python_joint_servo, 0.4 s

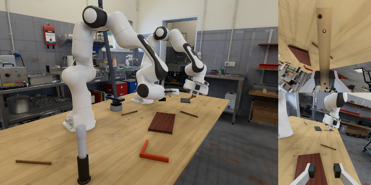R joints 24 9 2 142 106 66 17, 451 -5 219, -1 97 -23, 98 6 21, 36. L joints -22 9 9 141 41 47 -103, 505 398 134, -1 -52 -86, 83 47 -29, 16. Camera 904 -931 464, -57 79 -23, 81 59 2
right.servo_j([0.417, 0.149, 0.037, 2.477, 1.846, 1.149, 0.290])
right.gripper.move(0.036)
left.servo_j([-0.385, 0.156, 0.157, 2.455, 0.720, 0.817, -1.792])
left.gripper.move(0.016)

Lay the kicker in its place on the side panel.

right.servo_j([0.403, 0.331, 0.082, 2.434, 2.007, 1.363, 0.318])
left.servo_j([-0.366, 0.128, 0.173, 2.485, 0.931, 0.983, -1.349])
left.gripper.move(0.007)
